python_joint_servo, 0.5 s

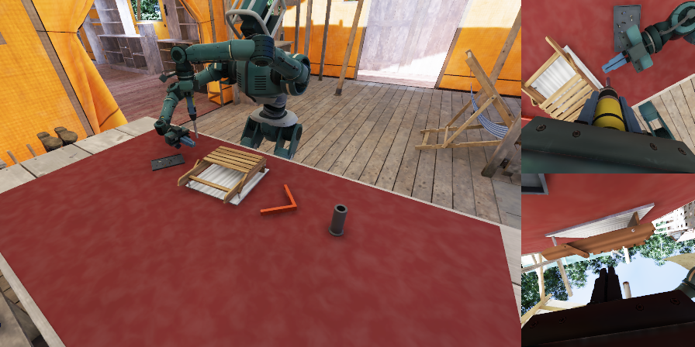R joints 59 45 -81 81 -19 51 77, 492 -70 107, 0 99 -16, -100 0 0, 2. L joints 117 1 -104 72 -60 86 21, 465 -56 265, 0 -1 -100, -71 -70 0, 34. Torso joints 331. Base. Camera 1087 734 598, -67 -48 -57, -57 82 -2
right.servo_j([1.037, 0.786, -1.418, 1.421, -0.327, 0.895, 1.338])
right.gripper.move(0.002)
left.servo_j([2.038, 0.014, -1.819, 1.254, -1.050, 1.509, 0.366])
left.gripper.move(0.034)
torso.move(0.331)
base.move(0.000, 0.000, 0.000)

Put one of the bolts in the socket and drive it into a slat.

right.servo_j([1.039, 0.783, -1.420, 1.423, -0.330, 0.890, 1.340])
right.gripper.move(0.003)
left.servo_j([2.035, 0.010, -1.822, 1.239, -1.050, 1.512, 0.367])
left.gripper.move(0.000)
